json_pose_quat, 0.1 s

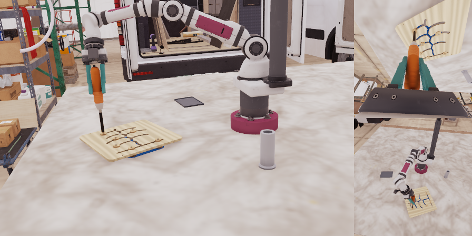R 544 -19 187, 3 41 -91, -100 6 -1, 31. Camera 439 1155 443, -13 -94 -31, -99 15 -6
{"arm": {"position": [0.544, -0.019, 0.187], "rotation": [0.154, -0.672, 0.710, 0.142], "gripper": 0.031}}

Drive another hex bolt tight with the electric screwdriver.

{"arm": {"position": [0.544, -0.019, 0.183], "rotation": [0.154, -0.672, 0.710, 0.141], "gripper": 0.000}}
